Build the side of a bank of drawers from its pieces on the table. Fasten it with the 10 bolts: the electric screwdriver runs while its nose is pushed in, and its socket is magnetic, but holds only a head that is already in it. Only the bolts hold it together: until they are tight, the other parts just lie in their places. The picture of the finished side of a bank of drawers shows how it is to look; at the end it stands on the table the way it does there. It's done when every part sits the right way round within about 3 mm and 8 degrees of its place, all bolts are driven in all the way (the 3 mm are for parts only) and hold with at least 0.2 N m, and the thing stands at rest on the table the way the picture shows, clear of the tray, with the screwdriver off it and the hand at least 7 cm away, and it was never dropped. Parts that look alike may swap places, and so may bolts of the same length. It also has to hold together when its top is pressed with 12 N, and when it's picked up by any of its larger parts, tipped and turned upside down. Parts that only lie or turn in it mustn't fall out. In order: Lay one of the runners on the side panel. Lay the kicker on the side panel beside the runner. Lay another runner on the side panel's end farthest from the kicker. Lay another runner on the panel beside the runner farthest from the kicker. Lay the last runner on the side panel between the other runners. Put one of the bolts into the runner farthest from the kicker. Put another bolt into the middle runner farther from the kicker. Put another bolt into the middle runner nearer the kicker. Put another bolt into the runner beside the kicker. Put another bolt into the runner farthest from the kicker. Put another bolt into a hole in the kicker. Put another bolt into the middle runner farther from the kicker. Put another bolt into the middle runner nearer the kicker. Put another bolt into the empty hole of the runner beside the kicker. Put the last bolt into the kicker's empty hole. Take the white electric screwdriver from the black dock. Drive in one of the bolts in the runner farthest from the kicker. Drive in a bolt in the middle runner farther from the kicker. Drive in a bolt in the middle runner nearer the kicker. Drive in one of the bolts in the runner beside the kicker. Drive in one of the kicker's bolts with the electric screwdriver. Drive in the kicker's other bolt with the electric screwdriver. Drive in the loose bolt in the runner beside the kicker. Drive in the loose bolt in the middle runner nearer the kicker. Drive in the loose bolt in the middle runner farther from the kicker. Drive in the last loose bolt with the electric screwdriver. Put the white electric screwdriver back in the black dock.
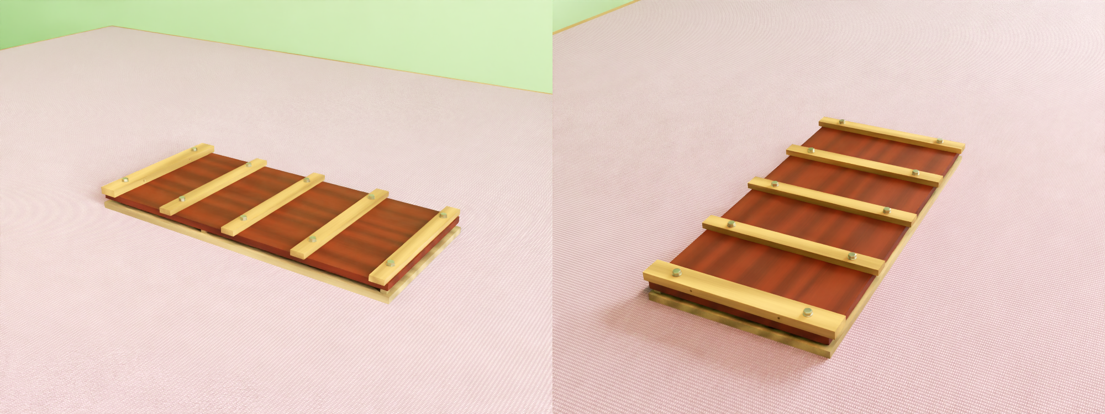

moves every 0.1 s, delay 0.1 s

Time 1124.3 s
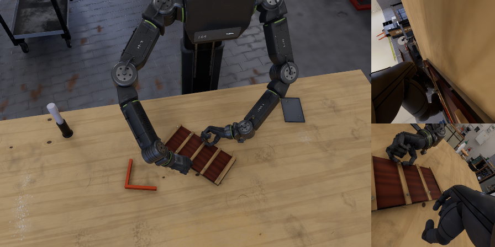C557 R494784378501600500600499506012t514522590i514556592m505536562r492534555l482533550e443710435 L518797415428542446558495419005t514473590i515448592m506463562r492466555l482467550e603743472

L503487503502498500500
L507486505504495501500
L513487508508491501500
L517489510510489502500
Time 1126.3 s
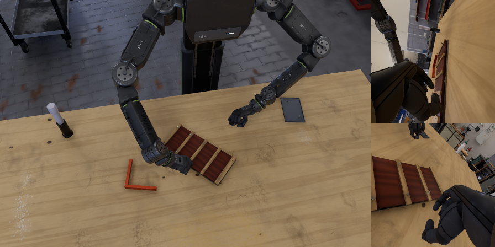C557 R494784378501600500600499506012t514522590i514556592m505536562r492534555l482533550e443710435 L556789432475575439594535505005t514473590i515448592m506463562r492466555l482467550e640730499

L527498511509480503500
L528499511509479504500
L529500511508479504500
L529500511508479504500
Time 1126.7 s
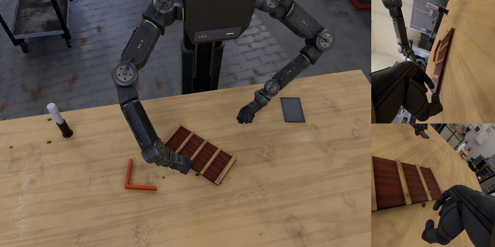C557 R494784378501600500600499506012t514522590i514556592m505536562r492534555l482533550e443710435 L566789436487582444587536532005t514473590i515448592m506463562r492466555l482467550e645727507

L529500511508480504500
L530499511508479504500
L530501510507479504500e506490516
L530501509507479505500
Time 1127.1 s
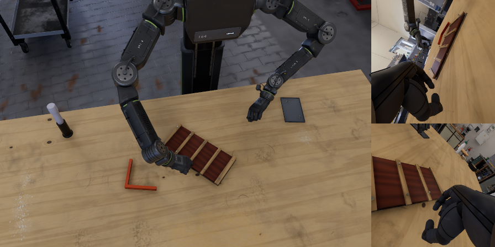C557 R494784378501600500600499506012t514522590i514556592m505536562r492534555l482533550e443710435 L577789440496587450574536557005t514473590i515448592m506463562r492466555l482467550e647724516

L530502509506479505500
L530501510506479506500
L531501510506479506500
L532501509506479506500
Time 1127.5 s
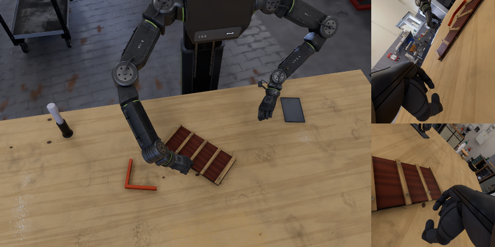C557 R494784378501600500600499506012t514522590i514556592m505536562r492534555l482533550e443710435 L588790443502591458554534577005t514473590i515448592m506463562r492466555l482467550e649720521

L532501509506480507500
L531501508506480507500
L532501509506480508500
L532501509506479508500
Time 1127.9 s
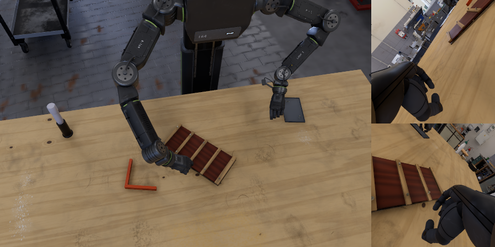C557 R494784378501600500600499506012t514522590i514556592m505536562r492534555l482533550e443710435 L600791446504594466529532590005t514473590i515448592m506463562r492466555l482467550e651716525

L532502510506480508500
L532502509506480509500
L532503509506480510500
L532502508505480510500
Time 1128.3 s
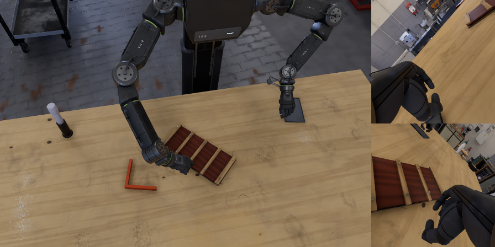C557 R494784378501600500600499506012t514522590i514556592m505536562r492534555l482533550e443710435 L611792449501597474502526597005t514473590i515448592m506463562r492466555l482467550e653710527

L532502508505481510500
L532501508506481511500
L532502508506482512500
L531503508506482512500
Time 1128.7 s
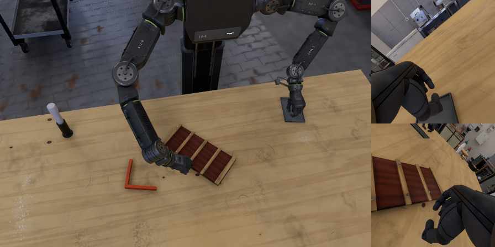C557 R494784378501600500600499506012t514522590i514556592m505536562r492534555l482533550e443710435 L623793452493598480476518595005t514473590i515448592m506463562r492466555l482467550e654705528

L530503508505483512500
L528503507505485511500
L524502506504488509500
L518501504503491507500
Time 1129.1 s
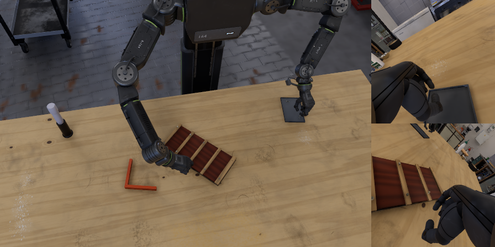C557 R494784378501600500600499506012t514522590i514556592m505536562r492534555l482533550e443710435 L634794455482597484454506589005t514473590i515448592m506463562r492466555l482467550e655699529

L511500502501494504500
hold
hold
L499500501500500500500
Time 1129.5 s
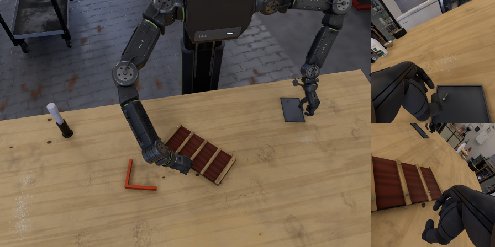C557 R494784378501600500600499506012t514522590i514556592m505536562r492534555l482533550e443710435 L639795456477596485447500585005t514473590i515448592m506463562r492466555l482467550e656698529

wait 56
L499501501
L497505501
L495511500
L494516500501500500500
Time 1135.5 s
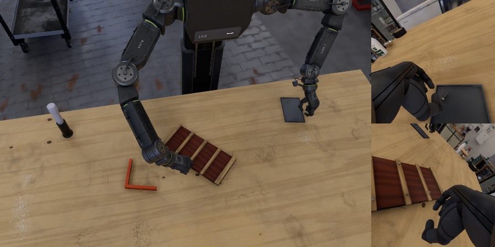C557 R494784378501600500600499506012t514522590i514556592m505536562r492534555l482533550e443710435 L638795456477596485447500585005t514473590i515448592m506463562r492466555l482467550e655699529

L494518499
L495517500
L496515500
L497510501e498510496
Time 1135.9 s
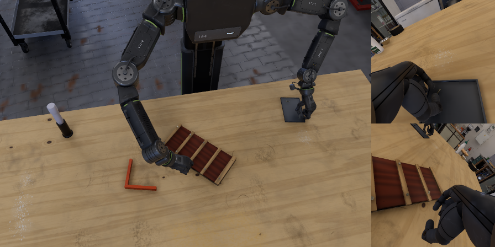C557 R494784378501600500600499506012t514522590i514556592m505536562r492534555l482533550e443710435 L637802455476596486447499585005t514473590i515448592m506463562r492466555l482467550e654705528

L498506500
L499503501
Li500499501
Lt500500501i500501501
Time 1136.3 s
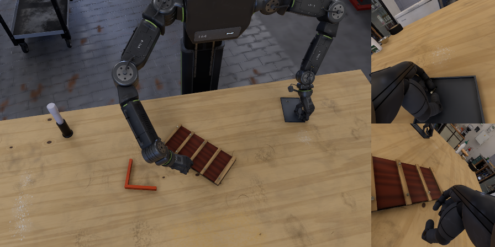C557 R494784378501600500600499506012t514522590i514556592m505536562r492534555l482533550e443710435 L636804455477596486447500584004t514472589i515449591m506463562r492466555l482467550e654707527

Lt500496501i500504501
hold
Li500504501
Lt500498501i500504501
Lt500498501i501504501
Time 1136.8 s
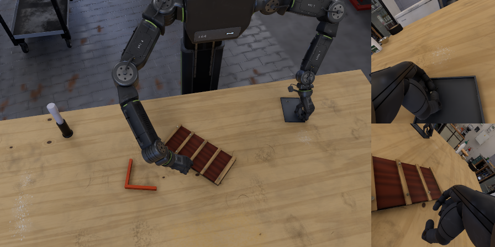C557 R494784378501600500600499506012t514522590i514556592m505536562r492534555l482533550e443711435 L636804455477596486447500585000t515469590i515452591m506463562r492466555l482467550e654707527

Lt500498501i501504500
Lt500497501i500503500
Lt500501500i500501500
Lt500499499i500502499m500500498r500500498l501500498
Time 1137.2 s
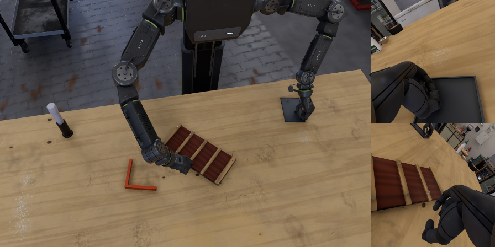C557 R494784378501600500600499506012t514522590i514556592m505536562r492534555l482533550e443711435 L636804455477596486447500585000t515467590i516456591m506463562r492466555l482467550e654707527

Lm500500497
Lr500500497
Lt500498500m500500497l500500498
Lr500500498
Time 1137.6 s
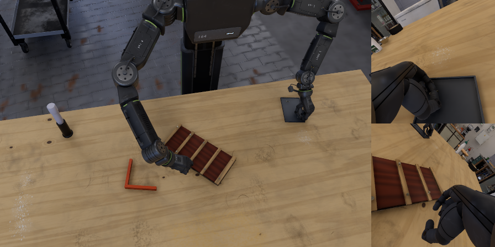C557 R494784378501600500600499506012t514522590i514556592m505536562r492534555l482533550e443711435 L636804455477596486447500585000t515468589i516457591m506463559r492466553l483467548e654707527

Lm500500498r500500498
Lr500499498l500499499
hold
L500501501
L499499501
L499496501
L499492501
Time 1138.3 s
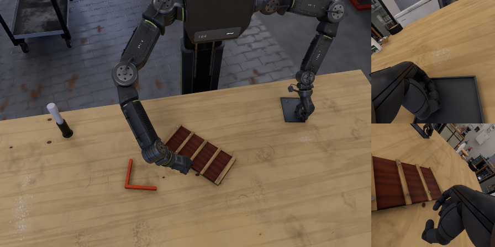C557 R494784378501600500600499506012t514522590i514556592m505536562r492534555l482533550e443711435 L636804455477596486447499585000t515468589i516457591m506463557r492465550l482466546e654707527

L500488501t500498499
L500485500i500502499
L500485500
L500486500
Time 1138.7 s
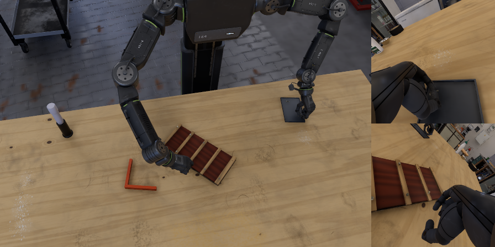C557 R494784378501600500600499506012t514522590i514556592m505536562r492534555l482533550e443710435 L636801455477596486446500584000t515468590i516457591m506463557r492465550l482466546e654704528

L499490501
hold
hold
L500499501
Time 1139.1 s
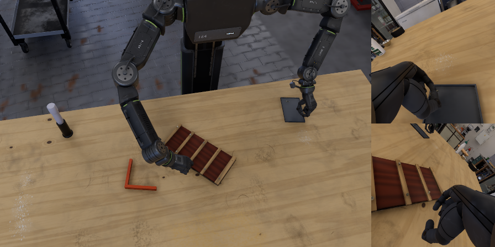C557 R494784378501600500600499506012t514522590i514556592m505536562r492534555l482533550e443710435 L636797455477596486447499584000t515468590i516457591m506463557r492465550l482466546e655701528

hold
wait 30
L499498501
L498495500499501500500t500499500
L495491498499503499500r500500501
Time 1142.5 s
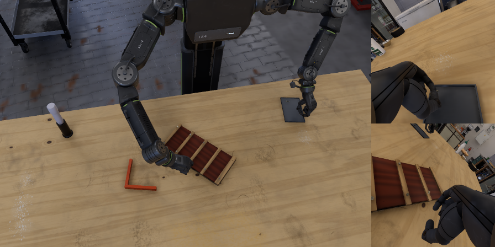C557 R494784378501600500600499506012t514522590i514556592m505536562r492534555l482533550e443710435 L636797455476596486447499585000t515468590i516457591m506463557r492465550l482466546e655701528

L491489495498506497500m500500501
L485489491497510495500l500501501
L479492487495513494500i500501500
L475495484494516493500r500500501
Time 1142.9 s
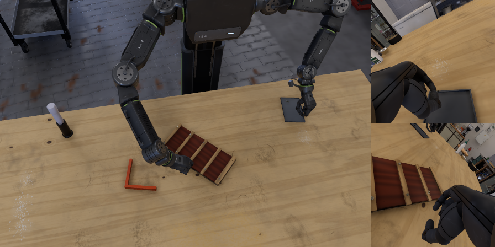C557 R494784378501600500600499506012t514522590i514556592m505536562r492534555l482533550e443710435 L632793452479597485454504589000t515468590i516457591m506463558r492465551l482466546e655700528

L472496484494517492500i500501499m499500501
L471497485493518492500l500500501
L471497485493519492500
L471497485493519493500i500502499
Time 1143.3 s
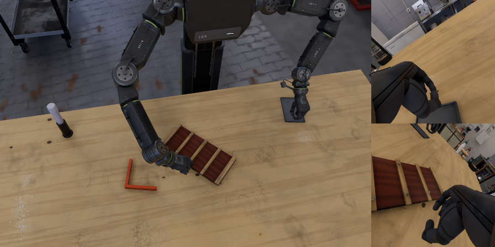C557 R494784378501600500600499506012t514522590i514556592m505536562r492534555l482533550e443710435 L623792446485597481475514596000t515468590i516456591m505463558r492465552l482467547e654705526

L472497485493519493500
L473497485493518494500
L474498485492519494500
L474498486492519494500m500500501
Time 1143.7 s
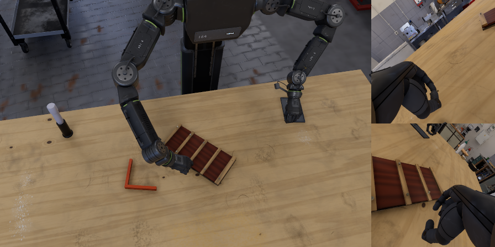C557 R494784378501600500600499506012t514522590i514556592m505536562r492534555l482533550e443710435 L613791440489597476499524597000t515468590i516457592m505463558r492465552l482467547e653711524

L474498486492519495500
L473497487492518495500
L473498486491518495500
L473498486491519495500
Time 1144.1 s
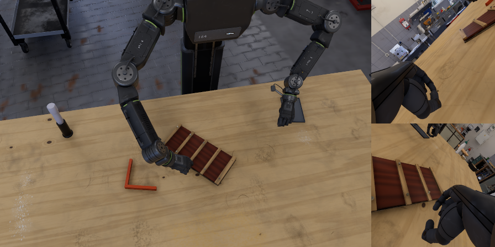C557 R494784378501600500600499506012t514522590i514556592m505536562r492534555l482533550e443710435 L604790435489595470524532592000t515468590i516457592m505464559r492465552l482467547e651716521

L473498486491519496500
L474498487491519496500
L475498488491518496500
L475498488491518496500
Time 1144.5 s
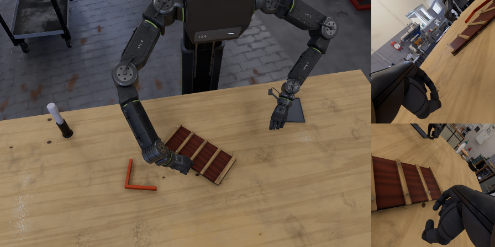C557 R494784378501600500600499506012t514522590i514556592m505536562r492534555l482533550e443710435 L594790429486591462546540579000t515468590i516457592m505464559r492465552l482467547e649721517

L475498488490518496500
L475498489490518496500
L476499490490518496500
L476499490490518496500
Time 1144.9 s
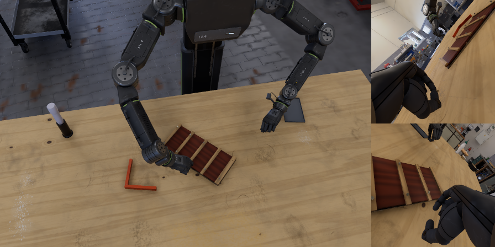C557 R494784378501600500600499506012t514522590i514556592m505536562r492534555l482533550e443710435 L585789424481587455564545562000t515468590i516457592m505464559r492465552l482467547e646726512

L476499489489518497500
L476498489489518497500e485518488
L476499490489518497500
L477498490489518497500
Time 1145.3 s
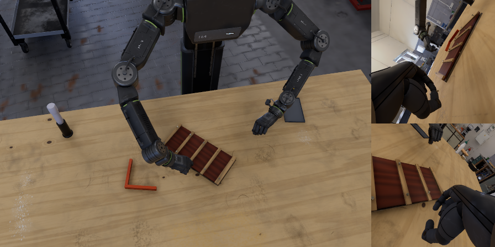C557 R494784378501600500600499506012t514522590i514556592m505536562r492534555l482533550e443710435 L576789420474582449578549539000t515468590i516457592m505464559r492465552l482467547e641732508

L477499490489517497500
L478498490489517496500
L478499491488517496500
L478499491488517497500
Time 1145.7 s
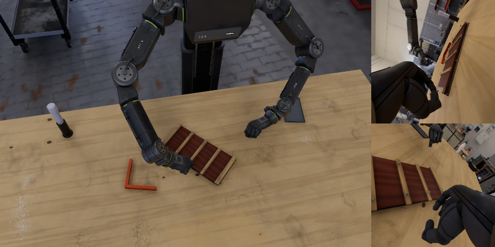C557 R494784378501600500600499506012t514522590i514556592m505536562r492534555l482533550e443710435 L568789416466576444586549514000t515468590i516457592m505464559r492465552l482467547e636737503

L478500492488517497500
L478499492488516497500
L479500493487516496500
L480500493487516496500
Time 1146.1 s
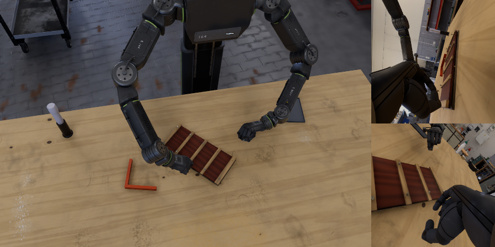C557 R494784378501600500600499506012t514522590i514556592m505536562r492534555l482533550e443710435 L559789413457568441588546488000t515467590i516457592m505464559r492465552l482467547e629741496

L481500493487516496500
L480500494487516496500
L480500494487516496500
L479500495486516496500
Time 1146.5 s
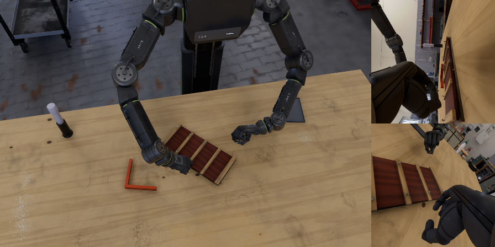C557 R494784378501600500600499506012t514522590i514556592m505536562r492534555l482533550e443710435 L552789410448561440585538464000t515467590i516457591m505464559r492465552l482467547e623743490

L480499495486515496500
L481499495486515496500
L481500495486514495500
L481500494486514495500
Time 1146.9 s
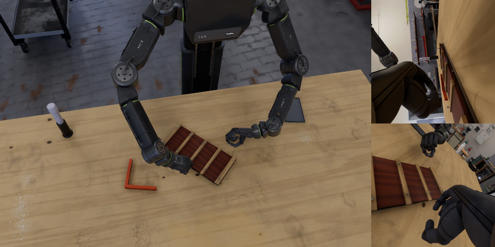C557 R494784378501600500600499506012t514522590i514556592m505536562r492534555l482533550e443710435 L544789408439553441578525442000t515467590i516457591m505464559r492465552l482467547e617744483

L482500495485514495500
L482500495485514495500
L483501496486513495500
L484503496487511495500
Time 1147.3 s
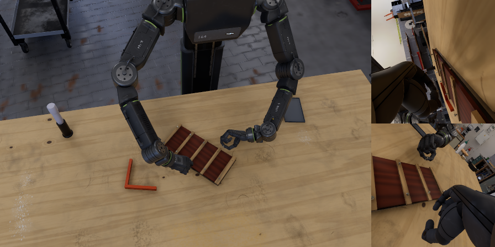C557 R494784378501600500600499506012t514522590i514556592m505536562r492534555l482533550e443710435 L537789406432546443567509426000t515467590i516457591m505464559r492465552l482467547e610743476

L488506498489509496500
L492509499492506497500
L495512501496504498500
L498513501
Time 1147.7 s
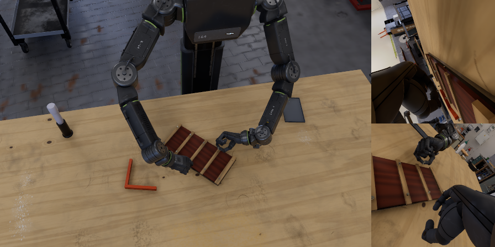C557 R494784378501600500600499506012t514522590i514556592m505536562r492534555l482533550e443710435 L533792405428542445559496419000t515467590i516457591m505464559r492465552l482467547e605742472

L499512502
L500509502
hold
hold
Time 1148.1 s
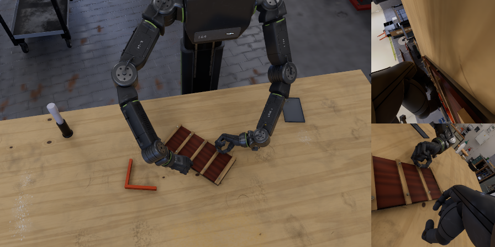C557 R494784378501600500600499506012t514522590i514556592m505536562r492534555l482533550e443710435 L533796405427542446558495419000t515467590i516457591m505464559r492465552l482467547e601743471

hold
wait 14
Li500501500
hold
hold
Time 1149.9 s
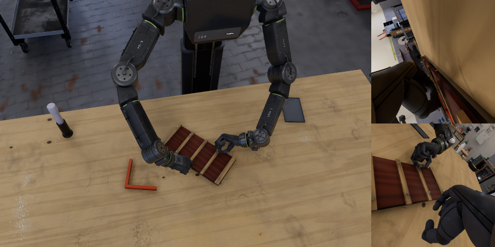C557 R494784378501600500600499506012t514522590i514556592m505536562r492534555l482533550e443710435 L533796405428543446558495419000t515467590i516457592m505464559r492465552l482467547e601743471

Li500501499
Lt501498499
hold
hold
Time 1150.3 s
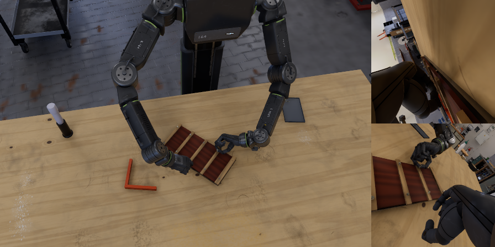C557 R494784378501600500600499506012t514522590i514556592m505536562r492534555l482533550e443710435 L533796405428543446558495419000t515467590i516457592m505464559r492465552l482467547e601743471

Lt500499500
hold
hold
hold
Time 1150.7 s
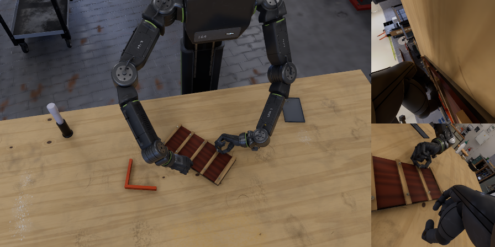C557 R494784378501600500600499506012t514522590i514556592m505536562r492534555l482533550e443710435 L533796405428543446558495419000t515467590i516457592m505464559r492465552l482467547e601743471

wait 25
B500499502
B500498503
hold
hold
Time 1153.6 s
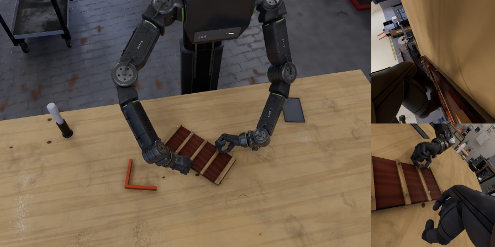C557 R494784378501600500600499506012t514522590i514556592m505536562r492534555l482533550e443710435 L533796405428543445558495419000t515467590i516456592m505464559r492465552l482467547e601743471

hold
hold
hold
hold
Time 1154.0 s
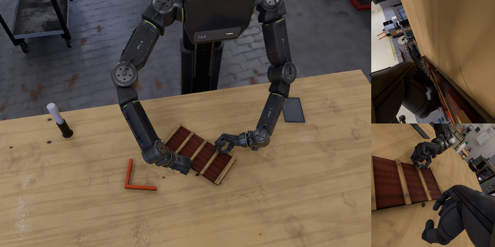C557 R494784378501600500600499506012t514522590i514556592m505536562r492534555l482533550e443710435 L533796405428543445558495419000t515467590i516456592m505464559r492465552l482467547e601743471

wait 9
L500500501
R501501501 L500501501
hold
hold
hold
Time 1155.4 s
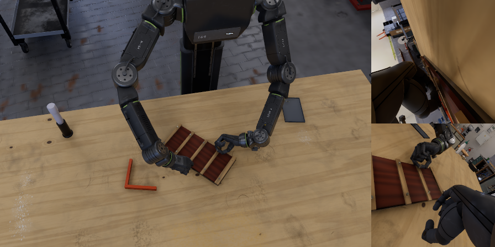C557 R494785378501600500600499506012t514522590i514556592m505536562r492534555l482533550e443711435 L532796405428543445558495419000t515467590i516456592m505464559r492465552l482467547e600743471

R500499502
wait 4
Lt499499499
hold
hold
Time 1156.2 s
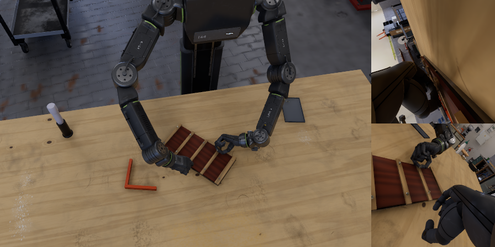C557 R494785378501600500600499506012t514522590i514556592m505536562r492534555l482533550e443711435 L533797405428543445558495419000t515467590i516456592m505464559r492465552l482467547e600743471

hold
hold
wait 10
Lt501499500
hold
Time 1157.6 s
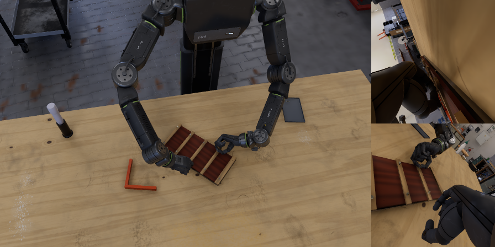C557 R494785378501600500600499506012t514522590i514556592m505536562r492534555l482533550e443711435 L533797405428543445558495419000t514467590i516456592m505464559r492465552l482467547e600743471

hold
hold
hold
hold
